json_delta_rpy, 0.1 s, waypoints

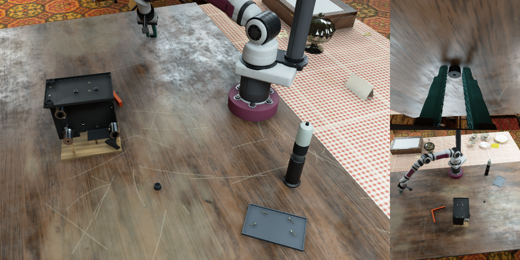R -279 -559 16, -48 -17 -86, 34 -94 0, 22. Camera 1024 250 795, -68 -31 -66, -42 91 1

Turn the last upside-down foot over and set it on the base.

{"arm": {"position": {"x": -0.1, "y": 0.0, "z": 0.3}, "rotation": {"roll": 0.2, "pitch": -0.5, "yaw": 0.0}, "grip": 0.17}}
